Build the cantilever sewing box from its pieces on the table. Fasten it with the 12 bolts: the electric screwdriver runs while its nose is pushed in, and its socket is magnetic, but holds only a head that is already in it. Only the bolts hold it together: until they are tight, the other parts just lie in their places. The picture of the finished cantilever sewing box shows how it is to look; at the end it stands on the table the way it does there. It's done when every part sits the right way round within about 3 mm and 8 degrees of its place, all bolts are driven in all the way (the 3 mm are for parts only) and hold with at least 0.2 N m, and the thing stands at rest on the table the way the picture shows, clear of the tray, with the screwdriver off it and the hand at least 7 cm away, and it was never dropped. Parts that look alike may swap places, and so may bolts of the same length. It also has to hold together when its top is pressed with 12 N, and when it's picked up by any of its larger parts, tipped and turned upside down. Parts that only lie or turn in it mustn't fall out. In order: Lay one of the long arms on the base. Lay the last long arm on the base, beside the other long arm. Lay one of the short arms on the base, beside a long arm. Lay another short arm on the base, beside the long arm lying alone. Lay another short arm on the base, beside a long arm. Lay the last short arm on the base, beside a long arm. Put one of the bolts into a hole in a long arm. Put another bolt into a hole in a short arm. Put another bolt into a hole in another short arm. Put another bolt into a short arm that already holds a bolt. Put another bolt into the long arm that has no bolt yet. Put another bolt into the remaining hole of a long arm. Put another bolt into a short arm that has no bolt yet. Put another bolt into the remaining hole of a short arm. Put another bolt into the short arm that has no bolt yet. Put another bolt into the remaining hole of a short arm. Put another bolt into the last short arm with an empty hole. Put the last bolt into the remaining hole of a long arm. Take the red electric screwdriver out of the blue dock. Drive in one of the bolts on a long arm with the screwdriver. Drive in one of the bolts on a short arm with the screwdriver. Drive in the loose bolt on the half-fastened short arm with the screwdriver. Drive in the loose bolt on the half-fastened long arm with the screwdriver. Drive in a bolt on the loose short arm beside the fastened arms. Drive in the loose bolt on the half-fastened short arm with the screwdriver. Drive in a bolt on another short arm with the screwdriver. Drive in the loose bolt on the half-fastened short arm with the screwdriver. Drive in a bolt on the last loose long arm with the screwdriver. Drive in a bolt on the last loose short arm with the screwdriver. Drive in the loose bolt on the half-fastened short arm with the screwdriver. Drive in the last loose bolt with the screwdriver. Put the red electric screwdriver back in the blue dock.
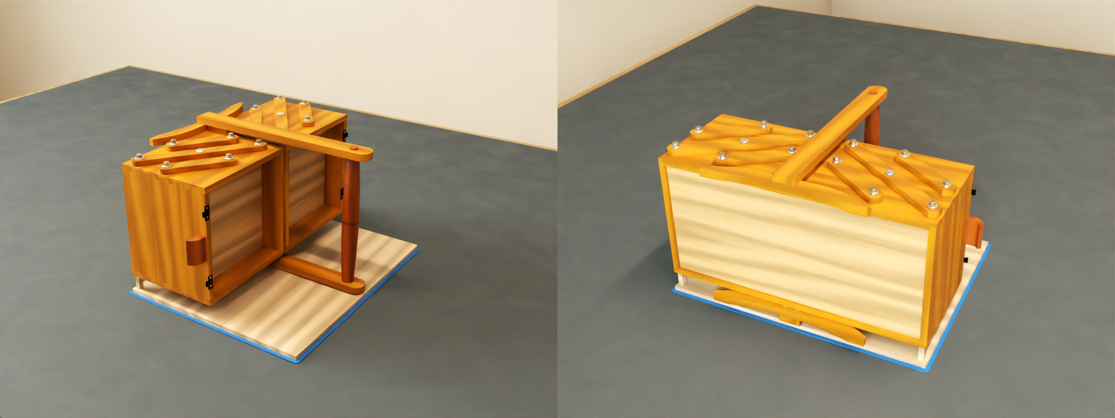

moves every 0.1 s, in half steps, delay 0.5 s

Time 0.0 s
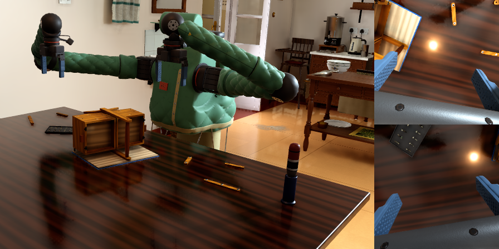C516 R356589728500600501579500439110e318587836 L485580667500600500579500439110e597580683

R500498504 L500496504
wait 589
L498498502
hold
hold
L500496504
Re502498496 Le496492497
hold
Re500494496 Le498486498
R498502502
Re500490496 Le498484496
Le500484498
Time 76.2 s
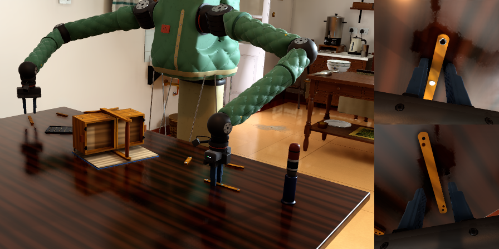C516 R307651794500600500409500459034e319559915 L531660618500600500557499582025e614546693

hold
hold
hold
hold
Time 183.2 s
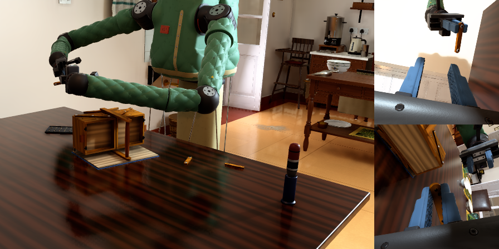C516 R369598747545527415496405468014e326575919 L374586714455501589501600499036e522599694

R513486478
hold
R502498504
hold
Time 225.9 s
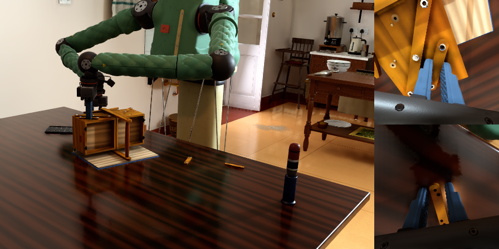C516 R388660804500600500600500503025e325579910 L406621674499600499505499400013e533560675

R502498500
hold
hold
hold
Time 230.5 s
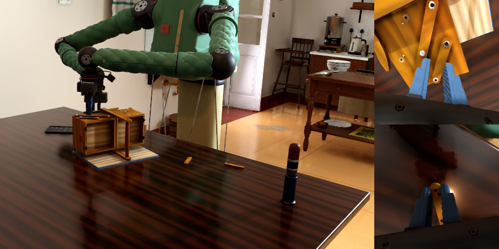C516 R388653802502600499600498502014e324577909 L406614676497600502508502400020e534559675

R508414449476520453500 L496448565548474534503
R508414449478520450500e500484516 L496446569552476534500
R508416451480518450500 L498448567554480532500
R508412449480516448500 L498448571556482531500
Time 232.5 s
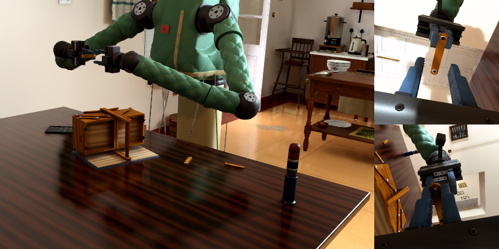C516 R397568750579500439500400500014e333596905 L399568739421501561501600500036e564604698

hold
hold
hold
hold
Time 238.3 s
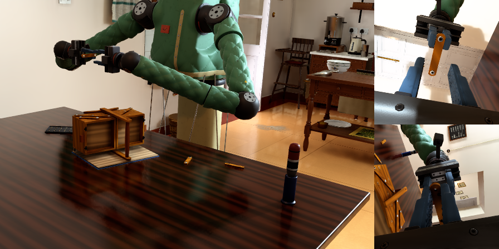C516 R397567750579500439500400500014e333597904 L399568740421501561501600500036e563604698

L495496507
hold
hold
L504498500500502500476
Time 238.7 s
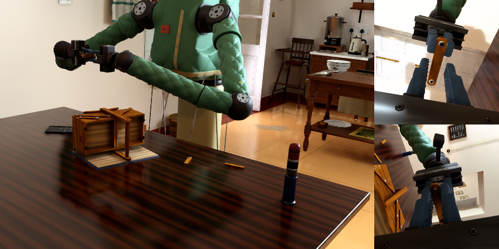C516 R397567750579500439500400500014e333597904 L392568744421500561501600501024e557605698

hold
hold
hold
hold
hold
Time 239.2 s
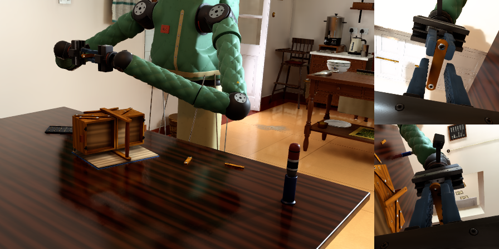C516 R397567750579500439500400500014e333597904 L391568745421500561501600501024e554605697

hold
hold
hold
hold
hold
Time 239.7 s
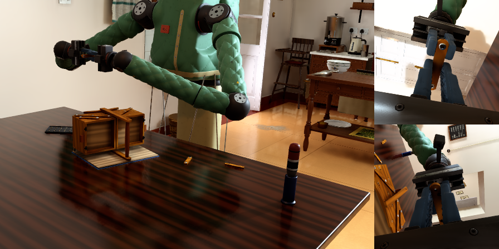C516 R397567750579500439500400500014e333596904 L391568745421500562501600501013e554605698

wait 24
R504496502500500500514
hold
hold
hold
R502498500
R487500510500500502500
R468504522503500506500
R451510526515500520505 L517502492e512502503
R444516523529498539503 L534510478
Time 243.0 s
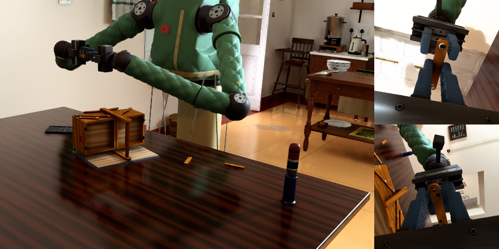C516 R397567750579500439500400500028e333596905 L391568745421500562501600501013e554605698

R442518517538500550500e449404492 L554522463494498487500
R443520515543500555500 L567536456488500471500
R447522512543500555500 L571540453481500458500
R445520513541500555503 L565542458476498449500
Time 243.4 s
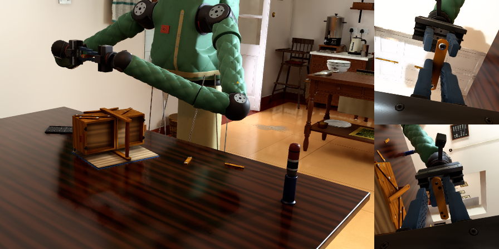C516 R392569753579504439503400497028e333595908 L391568745421500562501600501013e554605697

R443524513543500557500 L561542458473496443500
R441524513543500557500 L561544456473494441500
R445526513543500557500 L563544456473492443500
R449528512543500555500 L561542458471492445500
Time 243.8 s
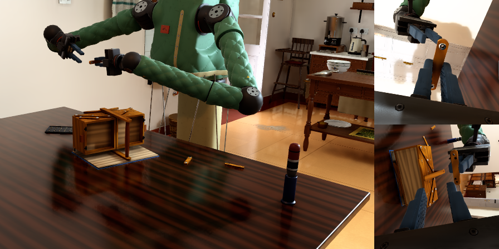C516 R380573756571547447537412471031e323575908 L402575737422514561514599495013e566598694

R451532510541500555500 L561544458471492445500
R451536508541500555500 L561546458469490443500e475444477
R457540507531498541500 L562546460469488445500
R463544507519498524500 L560544463467488448500
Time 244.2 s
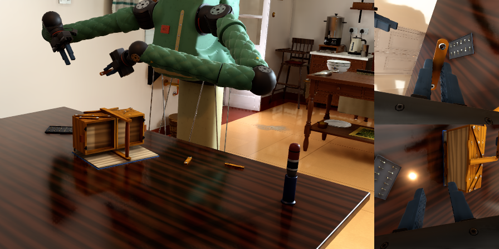C516 R367579759544584467566445449034e317562899 L415585728434555551552583479013e575575684

R475534509 L558550467465488448500
R493512505502500504500 L555552469466488450500
R500500504 L549554472471490459500
L543554471481492472500e479500494
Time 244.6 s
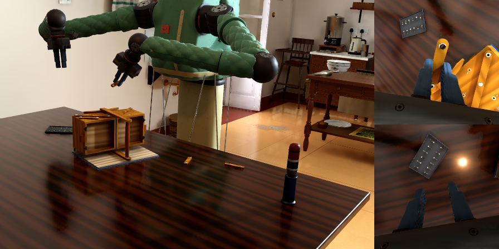C516 R356586761508600494579491439034e314557883 L428594718459585532581551470013e575561679

L534550478488496485500
L522540485
L514524496500500498500
L506508499
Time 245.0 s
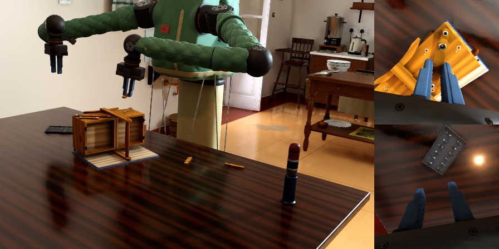C516 R351592761500600500579500439034e314557881 L440605710491599508595511472013e568555676

hold
hold
hold
hold
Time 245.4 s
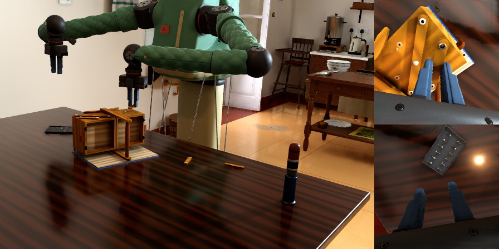C516 R351592761500600500579500439034e314557881 L446615706500600500597500474013e568555676

hold
hold
hold
hold
hold
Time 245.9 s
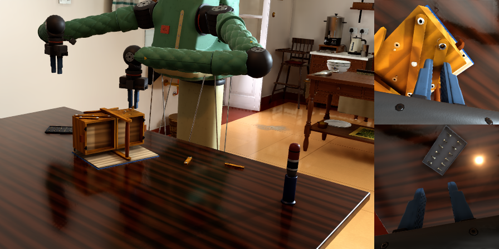C516 R351592762500600500579500439034e314557881 L446616706501600501597499474013e568556676

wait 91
L500500502
L500504500
L500506500
L500508500
L500510502
L502510502
L502508502
L502506502
L502504500
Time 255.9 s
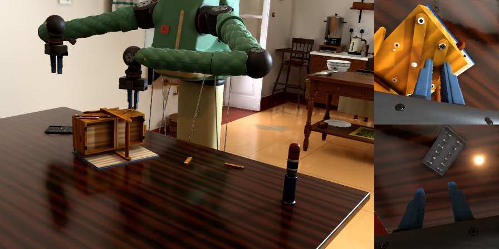C516 R351592762500600500579500439034e314557881 L446617706501600501597499474013e568556677

L500504500
L500502500
L502502500
hold
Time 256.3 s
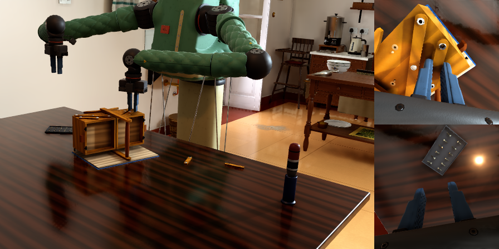C516 R351592762500600500579500439034e314557881 L446619706501600501597499474013e568558677

L504500502
L502500502
L500502504
hold
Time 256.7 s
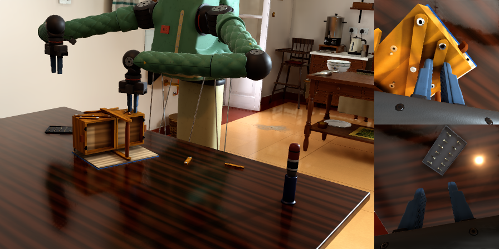C516 R351592762500600500579500439034e314557881 L446621706501600501597499474013e568558677

L502502502
hold
hold
hold
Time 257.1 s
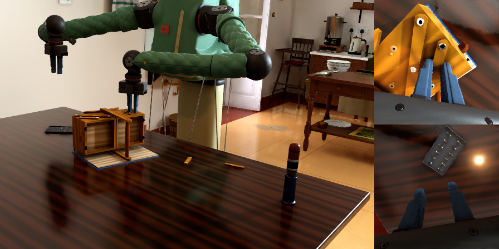C516 R351592762500600500579500439034e314557881 L446621706501600500597500474013e568558677

hold
hold
hold
hold
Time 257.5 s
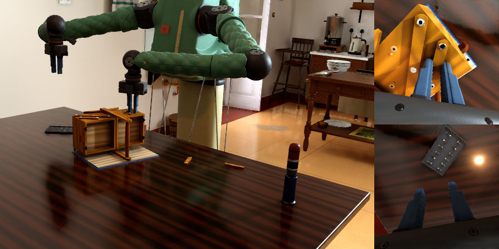C516 R351592762500600500579500439034e314557881 L446621706501600500597500474013e568558677

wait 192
L502502502500500500515
L502502502500500500507
hold
hold
L504494500
L512476499
L527462493500496500500
L558468481500488500500e555474507
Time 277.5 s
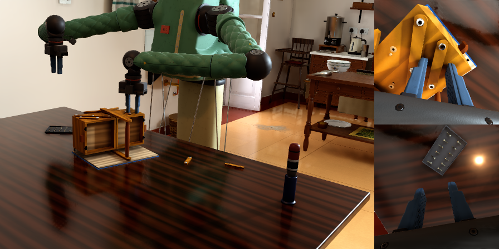C516 R351592762500600500579500439034e314557881 L446621706501600500597499474021e568558677

L587486469500480500505
L600500462500470500500
L600512462500462500500
L600516460500458500500
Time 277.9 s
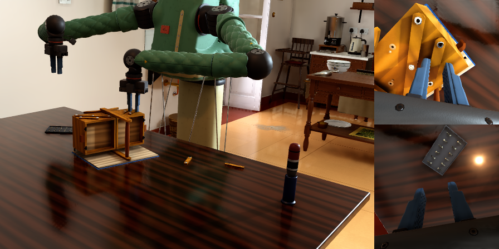C516 R351592761500600500579500439034e314557881 L447618705501600500597499474020e569558677

L598520462500458498503e589478536
L596522462500458500500
L596524462500456500503
L596526464500456498500
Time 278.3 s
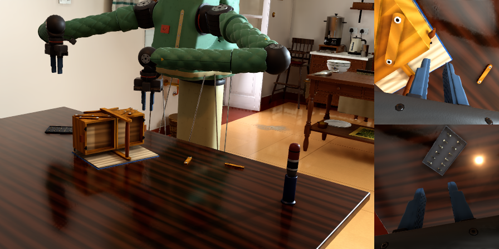C516 R351592762500600500579500439034e314557881 L465616698500600500600500492025e586552681

L592524465498458498503
L594528464498458500500
L594528464500458500500
L593530467500458500500
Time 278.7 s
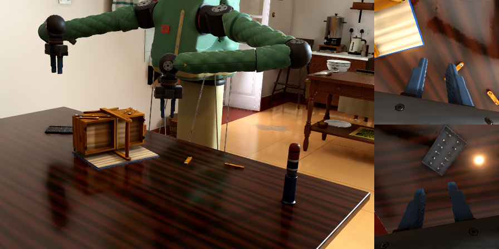C516 R351592761500600500579500439034e314557881 L486621690500600501597500523031e608547689

L593534467498456500500
L593536467498456500500
L592538465500458500500
L591542469500460498500
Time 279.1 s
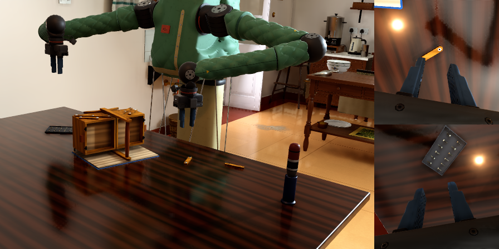C516 R351592761500600500579500439034e314557881 L506628682500600501585499552034e625542700

L589548469500464498500
L576550475498476500500
L562548478498486500500
L537538486
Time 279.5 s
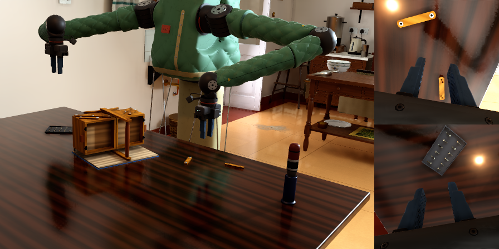C516 R351592761500600500579500439034e314557881 L525635674500600500565500576034e637535709

L519528492
L506512497
L502502502500500500500
L500496504
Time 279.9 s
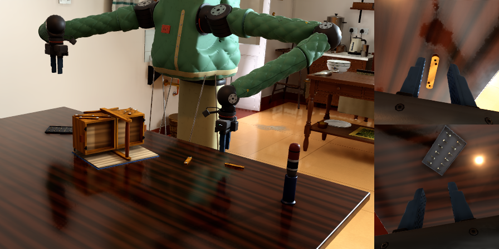C516 R351592761500600500579500439034e314557881 L543646668500600500546500589034e643531715

hold
hold
hold
hold
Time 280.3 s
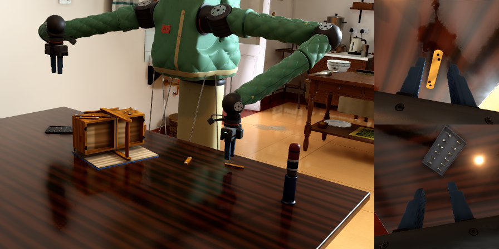C516 R351592761500600500579500439034e314557881 L546652666500600500545500589034e643532716

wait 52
L500502502500500500491
L498522502
L498538502
L498538502
L498526502
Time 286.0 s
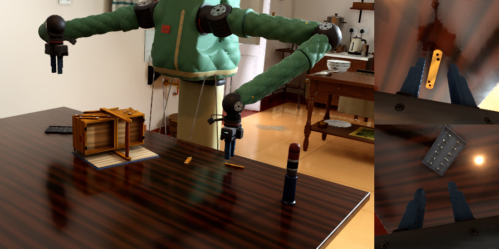C516 R351592761500600500579500439034e314557881 L547652666500600500545500589034e643531716

L498512502
hold
L500500504500498500475
hold
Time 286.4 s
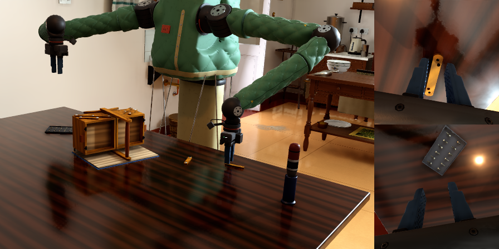C516 R351592761500600500579500439034e314557881 L546658666500600501545499589025e641534714

hold
hold
hold
hold
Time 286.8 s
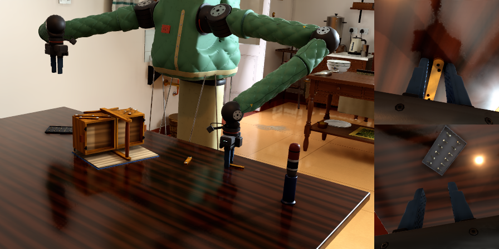C516 R351592761500600500579500439034e314557881 L546660666500600500545500589025e640535713

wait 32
L498498502
L495484505
L487462506
L469438508500500502500
L447424512501500506500
L433422516502498514500
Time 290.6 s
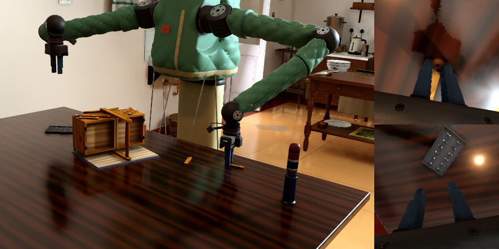C516 R351592761500600500579500439034e314557880 L546660666500600500544500590014e640535714

L424424521505496522500
L422428522507496527500
L420432520508496531500
L420434520508496533500
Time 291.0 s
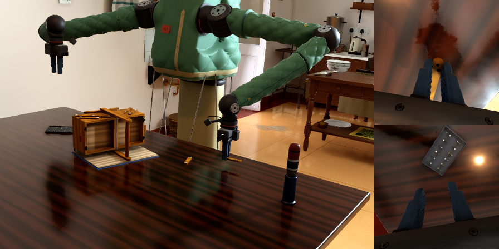C516 R351592761500600500579500439034e314557881 L542652667499600501544500590014e641534714

L418434520508494533500
R505486495 L416436520510494533500
R514470484500500498500 L412436523510496535500
R528462466499508488500 L414438522510496535500
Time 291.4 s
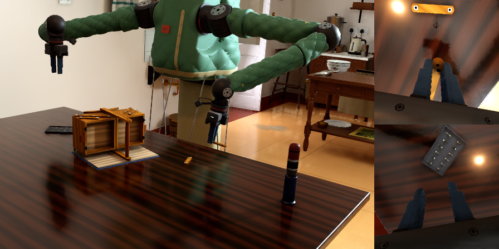C516 R351592761500600500579500439034e314557881 L525636671483598504542503591014e641532714

R542462451495518476500 L416438524510496535500e482508482
R548468444496526464500 L416442522510496533500
R546474444496532454500 L414444522510496533500
R546480446498534450500 L412444525510496533500
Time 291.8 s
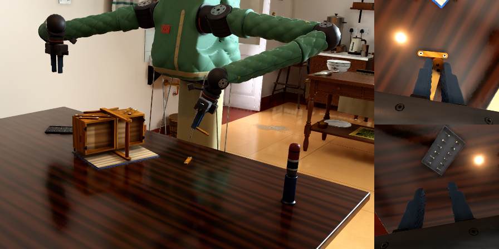C516 R352591760500600500579500439034e314557880 L508623675460591509537507593014e641531714

R544480446500534448500 L412442523510496533500e468522470
R546480446504534447500 L410444523510496533500
R546484444508532447504 L404438524513496537500
R547484442510530446500 L404440526512496535500
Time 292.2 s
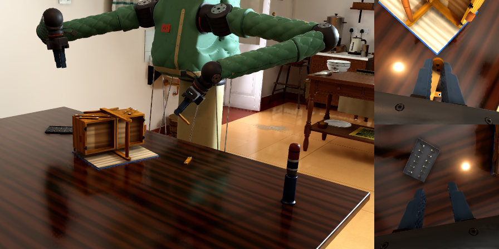C516 R361583749520598497568484428034e315558870 L490611679439578514532508594014e639532711

R548490444512526446500 L412446525512496533500
R548488446513526444500 L409444527512498535500
R548486446515524444500 L407446527512498535500
R548488446518520445500 L408448525510498533500
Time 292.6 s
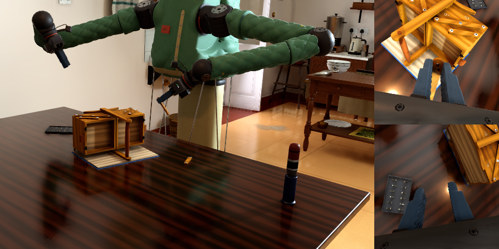C516 R371579737554584489538465414034e318567863 L471600684422560518528508596014e634536707

R548488446520516445500 L410448521510498533500
R550488446521514443503 L410448521512498533500
R550490448521510443500 L410448523512498531500
R554492447520508447500 L410450525509498525500
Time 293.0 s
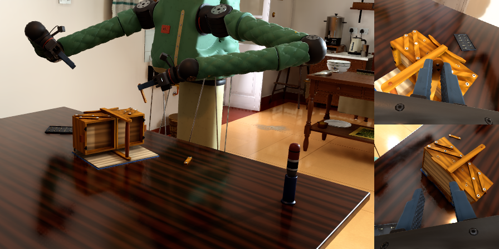C516 R381577724580558483505466406038e323578856 L451588688410537521525505597014e625543700

R554492445519506453495e555550441 L414452524506500519500
R553492453512502468500 L426458523504500514500
R548492466506500485500 L440468517
R532492482 L461480513
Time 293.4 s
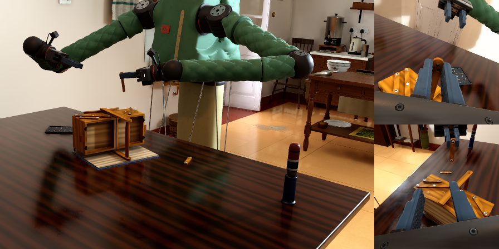C516 R390575712595526480484483403038e332591847 L432578692403514522523502597014e612559695

R513494494 L483488508500500500500
hold
hold
hold
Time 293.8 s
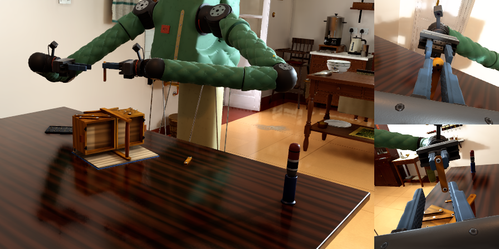C516 R402574700598500479479500402036e342601837 L415569696403500522522500597014e596572691

hold
hold
hold
hold
